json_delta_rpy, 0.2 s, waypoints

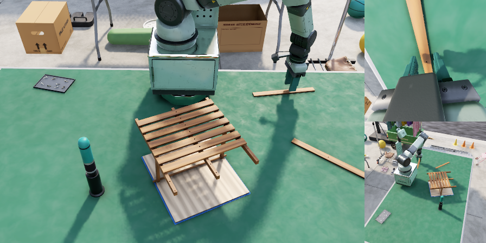R -1 440 39, 0 0 -100, 99 16 0, 38. Camera 1165 22 910, -73 -2 -68, -2 100 0

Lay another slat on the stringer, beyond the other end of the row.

{"arm": {"position": {"x": -1.4, "y": 0.0, "z": -13.9}}}
